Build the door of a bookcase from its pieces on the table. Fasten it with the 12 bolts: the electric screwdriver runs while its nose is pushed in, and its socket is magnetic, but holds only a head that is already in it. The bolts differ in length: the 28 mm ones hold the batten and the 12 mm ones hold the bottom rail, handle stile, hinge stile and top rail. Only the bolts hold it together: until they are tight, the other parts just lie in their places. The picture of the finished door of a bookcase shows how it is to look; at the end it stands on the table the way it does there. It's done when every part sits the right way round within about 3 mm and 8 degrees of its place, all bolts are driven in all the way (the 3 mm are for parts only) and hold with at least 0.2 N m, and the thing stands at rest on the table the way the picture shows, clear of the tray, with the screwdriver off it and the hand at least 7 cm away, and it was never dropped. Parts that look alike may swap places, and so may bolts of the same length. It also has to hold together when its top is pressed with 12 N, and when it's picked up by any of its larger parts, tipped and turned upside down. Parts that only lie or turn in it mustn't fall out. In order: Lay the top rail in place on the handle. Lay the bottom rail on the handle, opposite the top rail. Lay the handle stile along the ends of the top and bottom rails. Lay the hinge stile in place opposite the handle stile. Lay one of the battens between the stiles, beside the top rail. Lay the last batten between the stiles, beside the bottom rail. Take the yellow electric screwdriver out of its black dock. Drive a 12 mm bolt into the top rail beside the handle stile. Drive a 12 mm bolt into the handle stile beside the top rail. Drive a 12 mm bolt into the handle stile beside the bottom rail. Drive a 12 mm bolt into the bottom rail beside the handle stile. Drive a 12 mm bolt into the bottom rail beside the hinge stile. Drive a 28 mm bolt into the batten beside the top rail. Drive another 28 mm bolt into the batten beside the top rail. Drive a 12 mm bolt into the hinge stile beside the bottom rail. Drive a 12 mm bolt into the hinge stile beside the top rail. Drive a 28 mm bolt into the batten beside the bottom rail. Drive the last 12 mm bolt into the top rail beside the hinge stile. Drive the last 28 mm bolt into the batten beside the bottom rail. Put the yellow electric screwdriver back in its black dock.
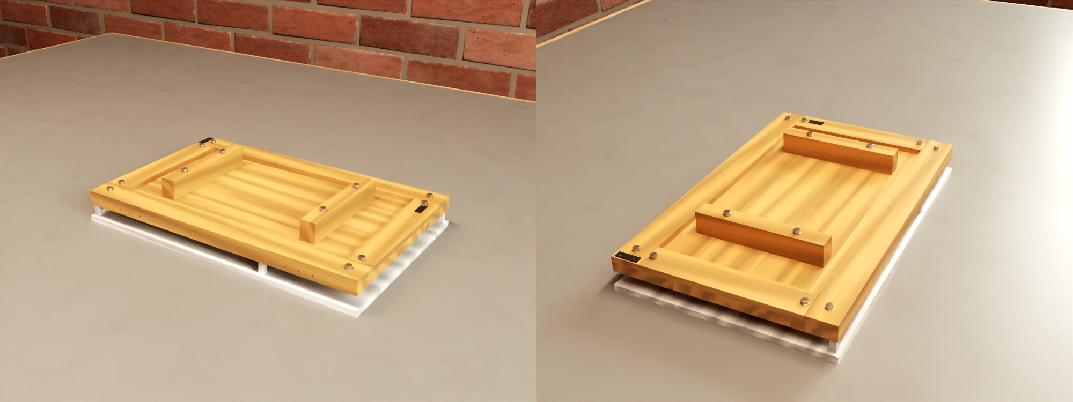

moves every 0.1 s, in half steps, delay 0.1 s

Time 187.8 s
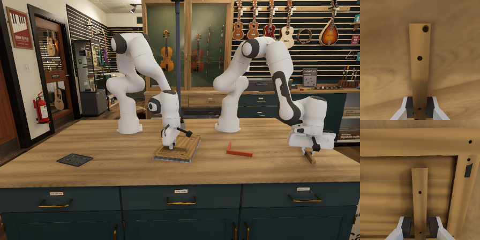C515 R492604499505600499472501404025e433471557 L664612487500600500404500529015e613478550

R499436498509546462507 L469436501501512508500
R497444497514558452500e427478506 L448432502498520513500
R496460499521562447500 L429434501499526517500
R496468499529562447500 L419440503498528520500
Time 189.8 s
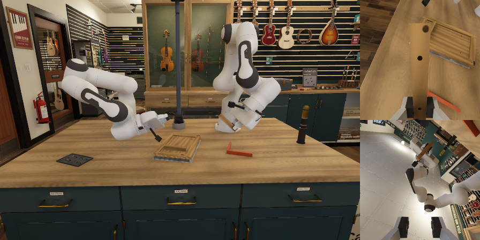C515 R487565499595467501516548586032e351520548 L560577491429570500492492599015e592458576

L387486506474522525500
L384484505474520525500
L384484505472520526500
L384484503470520524500
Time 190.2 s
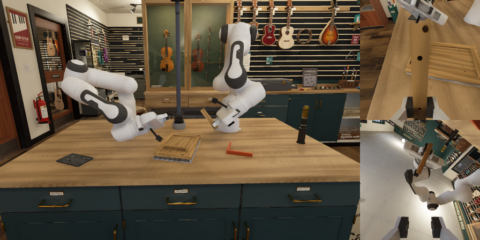C515 R487565499594466501516547587032e351521548 L536574493418557499508513599015e588459574

L385486501470518524500
L389488501472514524500
L398488503474512523500
L415488502477510520500
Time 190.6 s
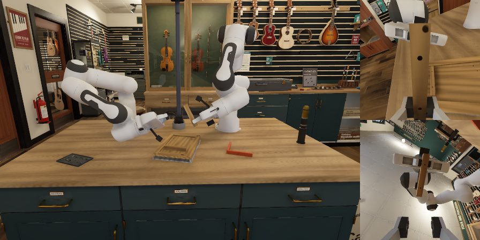C515 R487565499594466501516547587032e351521548 L510570493409541499516538591015e585461568

L431488501481508514500
L452492501487504511500
L471494501492502507500
L488498502
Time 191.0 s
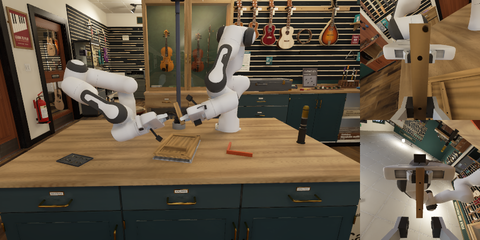C515 R487565499594466501516547587032e351521548 L502569494406535499516546587015e583463565

L496500501499500503500
hold
hold
hold
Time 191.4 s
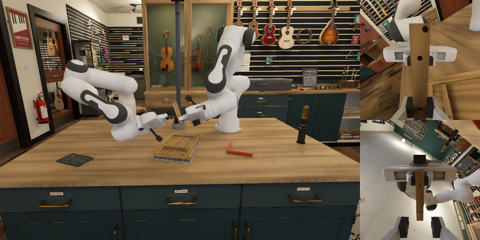C515 R487565499594466501516547587032e351521548 L501569494406534499516547587015e583463565

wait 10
R508496499
R527490500
R540486502
R542484501
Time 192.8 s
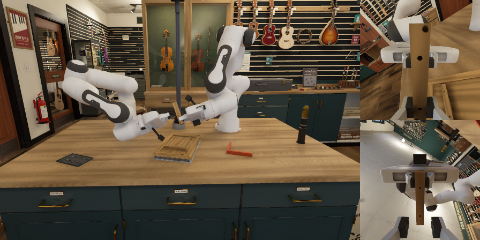C515 R492563499594466502516547587032e354522546 L501569494406534499516547587015e583463565

R535486499
R527490500
R521492500
R517494501
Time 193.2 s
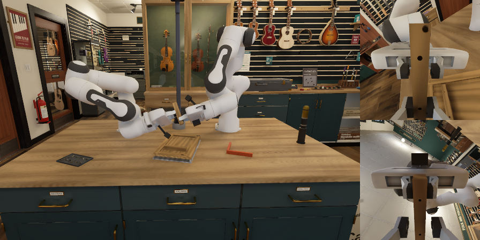C515 R498560499594466501516547587032e357523542 L501569494406534499516547587015e583463565

R513496502500500500468
R504498501
hold
hold
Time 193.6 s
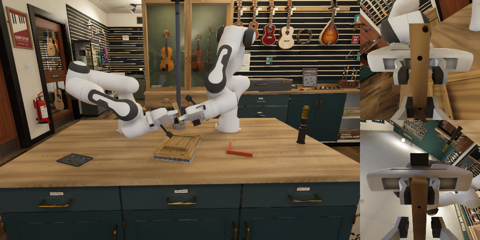C515 R500560499594466501516547587018e358523542 L501569494406534499516547587015e583463565

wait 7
L499500498500500500518
hold
hold
hold
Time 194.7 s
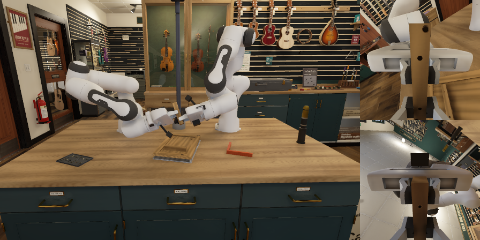C515 R500560499594466501516547587015e358523542 L501569493406534499516547587031e583463565

hold
hold
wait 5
Re515464495
hold
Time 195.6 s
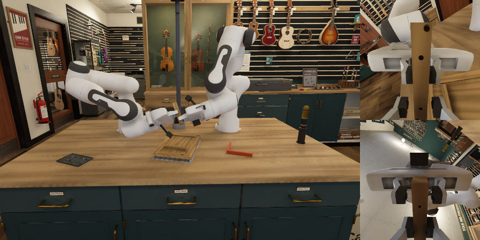C515 R500560499594466501516547587015e359520541 L501569493406534499516547587033e583463565

hold
hold
hold
hold
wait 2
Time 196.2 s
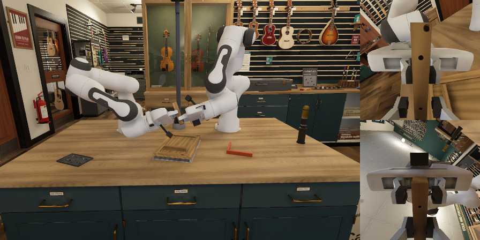C515 R500560499594466501516547587015e360518541 L501569493406534499516547587033e583463565

L515494501
L537486503
L566480502501500497500
L587478504504500492523
L604482509508498487500
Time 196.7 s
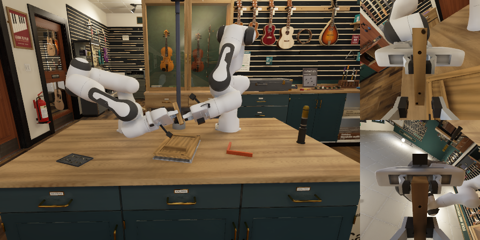C515 R500560499594466501516547587015e359518541 L511566494406535499516546587033e585460572

L610488516514494483500
R502504506492504509500 L610494518517494480500
R504510511479508519500 L610496518516494478500
R507520521460510534500 L612496517516492476500
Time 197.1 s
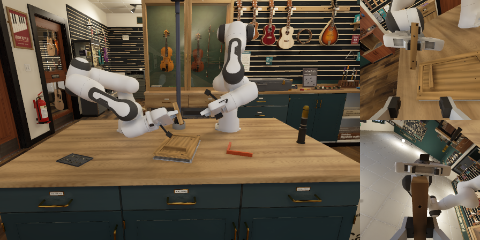C515 R500561499595470501515551584015e360516542 L534563497412547499518535592056e588455584

R509530529443508545500 L612496515516492476500
R509534535433504555500 L612496515514492477500
R509534535430500558500 L612498517514490477500
R508534537430492558500 L612496517514490477500
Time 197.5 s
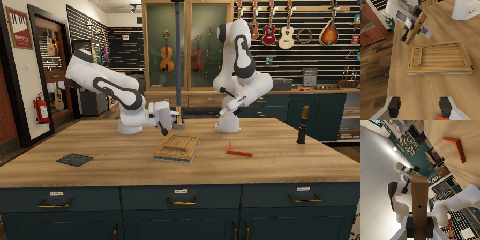C515 R501567506600504501496584554015e365501543 L558562501421561499516523596056e589454593

R506534540432484557500 L610496516514490477500
R506534538434476557500 L608494516514488477500
R508534537436470558500 L608492516514488477500
R507534536438464557500 L609490520511488476500
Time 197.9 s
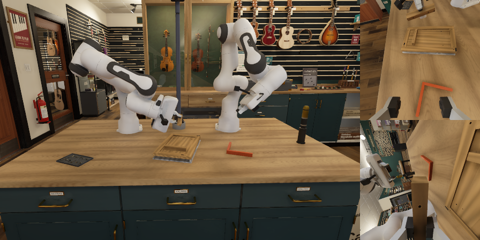C515 R502575514589545502455589503015e380486545 L582561504432573499510511599056e589453598

R505534536443458558500 L610490522511488476500
R503534537449452558500 L610492524512488477500
R503532537453448557500 L609494526510488478500
R502526533462450552500 L599494527508488479500
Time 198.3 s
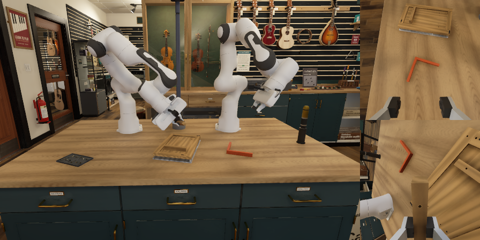C515 R503582521562579502432555453015e413463563 L605559509444583499501502600056e590453602

R502518527472454543500 L583492524507488481500
R502516525477458539500 L574494521507490483500
R502522525481456540500 L574492523507490483500
R502528527485454540500e537502518 L577490524507490481500
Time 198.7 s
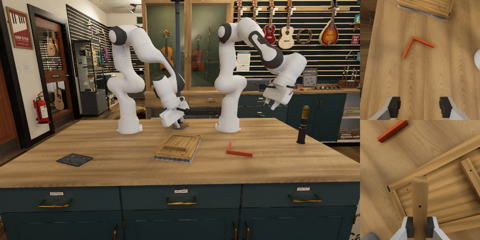C515 R504588528529596501445518419015e428459576 L625558515457590500492496600056e590453604

R498534526489454539500 L579488525505488482500
R497542524492458534500e536514489 L589488529504488480500
R495554518496466528500 L601488533505486477500
R498556513498478520500 L606486536505484477500e502500493
